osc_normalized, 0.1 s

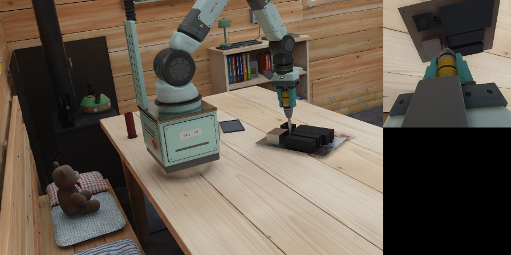R 431 -38 161, 3 -6 -100, 44 -90 7, 35. Camera -417 -1296 622, 32 89 -33, 92 -37 -11

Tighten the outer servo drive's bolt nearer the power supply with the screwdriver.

[0.000, 0.000, 0.003, 0.000, 0.000, 0.000, 1.00]
